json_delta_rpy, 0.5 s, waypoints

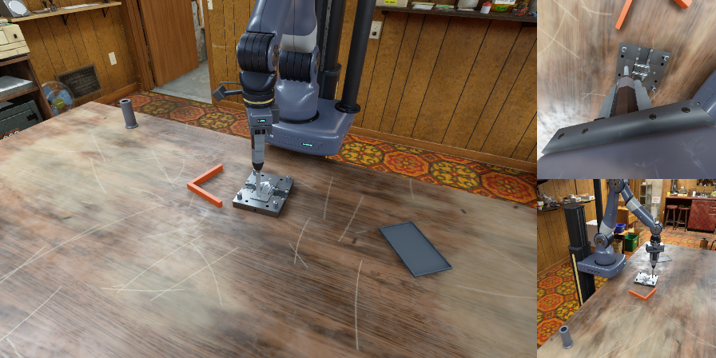R 420 36 931, 1 0 -100, -84 -54 -1, 29. Base. Camera 984 309 1318, -73 -32 -60, -41 91 2

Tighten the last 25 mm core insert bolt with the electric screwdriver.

{"arm": {"position": {"x": -1.2, "y": 0.4, "z": -8.4}, "rotation": {"roll": -0.2, "pitch": 0.0, "yaw": 0.0}, "grip": 0.00}}
